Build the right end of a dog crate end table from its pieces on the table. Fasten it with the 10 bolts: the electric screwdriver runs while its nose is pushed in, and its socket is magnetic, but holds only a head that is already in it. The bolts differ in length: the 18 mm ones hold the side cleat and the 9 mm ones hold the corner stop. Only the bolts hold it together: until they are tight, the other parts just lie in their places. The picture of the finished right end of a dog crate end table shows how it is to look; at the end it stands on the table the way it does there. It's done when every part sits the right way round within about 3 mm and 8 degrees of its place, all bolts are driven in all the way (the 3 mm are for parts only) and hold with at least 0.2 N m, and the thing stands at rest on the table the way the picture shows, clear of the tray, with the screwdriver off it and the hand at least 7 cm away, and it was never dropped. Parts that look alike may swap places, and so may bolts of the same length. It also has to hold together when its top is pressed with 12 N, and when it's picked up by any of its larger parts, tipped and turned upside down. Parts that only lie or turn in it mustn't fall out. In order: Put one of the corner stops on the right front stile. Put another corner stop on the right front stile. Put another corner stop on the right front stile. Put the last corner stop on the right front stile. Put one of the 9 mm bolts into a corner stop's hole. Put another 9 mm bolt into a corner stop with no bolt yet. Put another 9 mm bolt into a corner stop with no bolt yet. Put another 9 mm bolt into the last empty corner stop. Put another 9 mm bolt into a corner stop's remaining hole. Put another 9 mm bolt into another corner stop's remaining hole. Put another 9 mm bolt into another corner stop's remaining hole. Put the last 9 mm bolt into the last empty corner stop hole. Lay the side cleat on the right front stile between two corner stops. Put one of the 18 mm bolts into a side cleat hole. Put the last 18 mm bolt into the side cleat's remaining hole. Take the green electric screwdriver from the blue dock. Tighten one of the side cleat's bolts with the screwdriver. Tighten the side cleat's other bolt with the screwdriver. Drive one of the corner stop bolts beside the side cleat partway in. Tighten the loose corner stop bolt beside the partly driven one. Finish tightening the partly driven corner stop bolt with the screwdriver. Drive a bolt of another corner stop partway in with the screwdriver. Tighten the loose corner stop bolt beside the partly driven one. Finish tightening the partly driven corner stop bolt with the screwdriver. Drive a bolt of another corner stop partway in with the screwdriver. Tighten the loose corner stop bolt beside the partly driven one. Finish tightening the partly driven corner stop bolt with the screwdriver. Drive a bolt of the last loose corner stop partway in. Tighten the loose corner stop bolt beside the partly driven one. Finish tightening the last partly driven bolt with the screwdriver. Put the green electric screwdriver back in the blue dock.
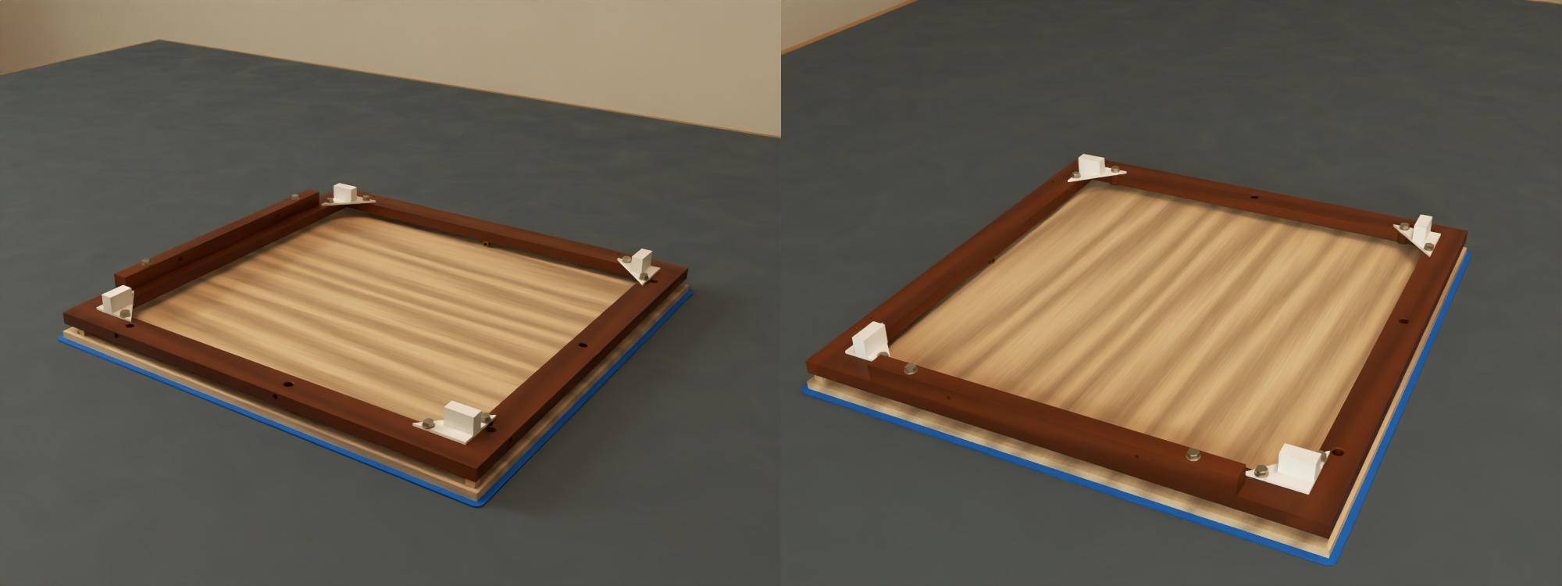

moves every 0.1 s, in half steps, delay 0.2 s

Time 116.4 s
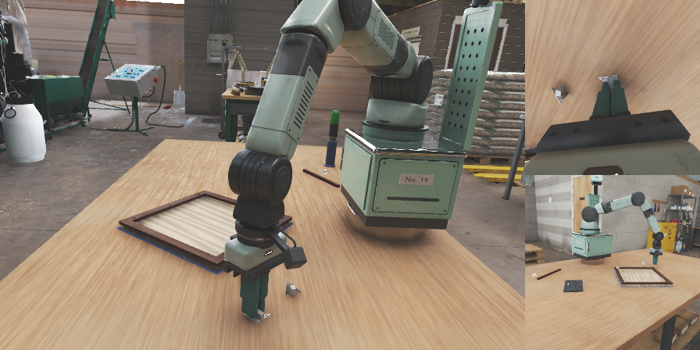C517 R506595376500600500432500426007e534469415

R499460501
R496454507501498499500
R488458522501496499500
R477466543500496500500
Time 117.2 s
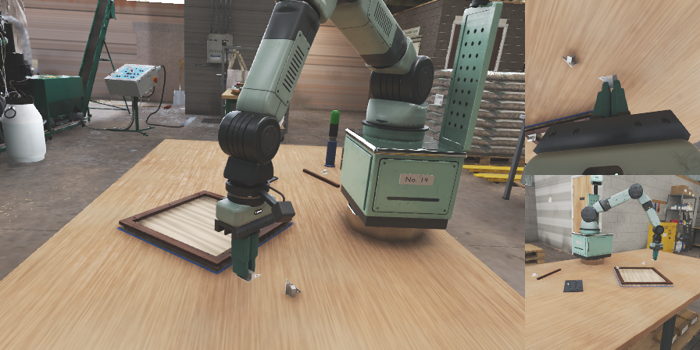C517 R500581387500600500436500423007e533458424

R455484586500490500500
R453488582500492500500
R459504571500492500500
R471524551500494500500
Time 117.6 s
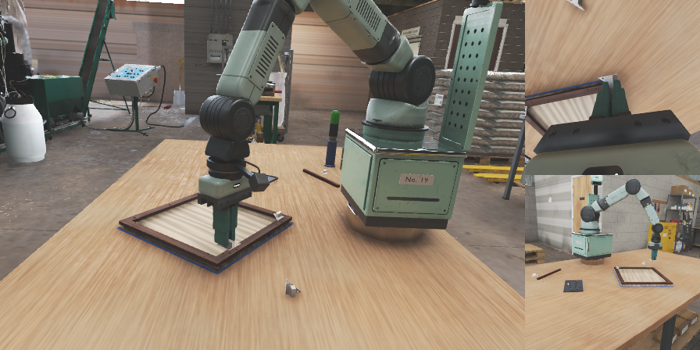C517 R490578406500600500442500419007e525453438

R482538533500496500500
R491542517
R497534506
hold
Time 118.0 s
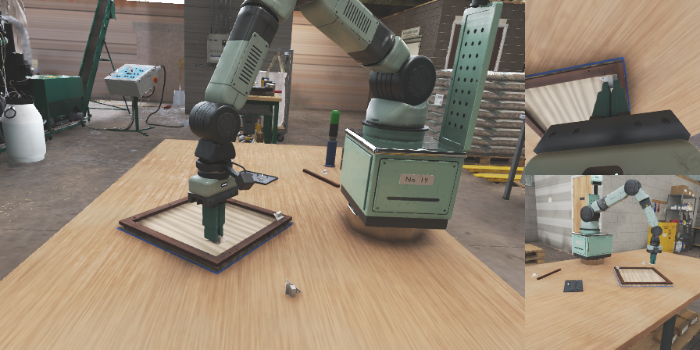C517 R484583416501600500445500417007e519455445

R500502500
R500500500
hold
hold
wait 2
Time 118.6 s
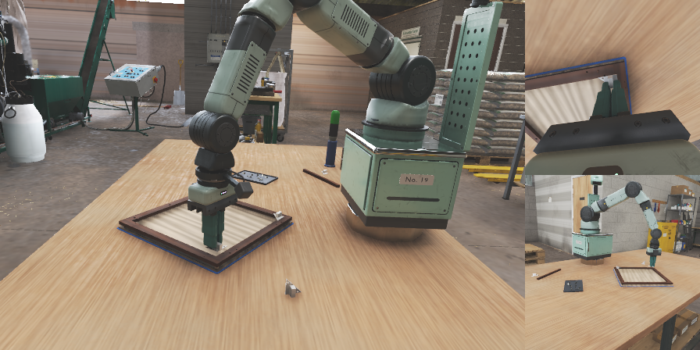C517 R484586416500600500445500417007e518458444

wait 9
R500502500
R500510500
R499518501
R497516500
R499510499
hold
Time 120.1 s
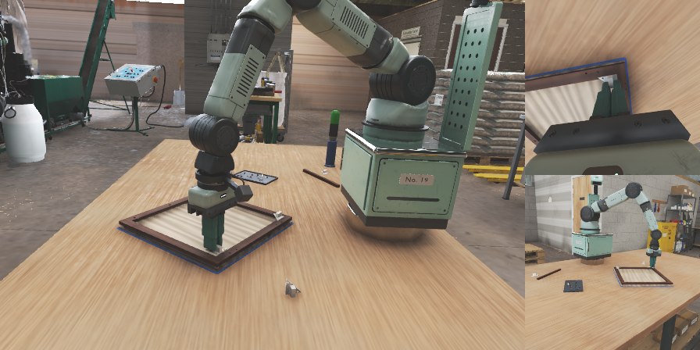C517 R484588417500600500445500417007e517460444

hold
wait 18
R500500500500500500514
R500500500500500500510
hold
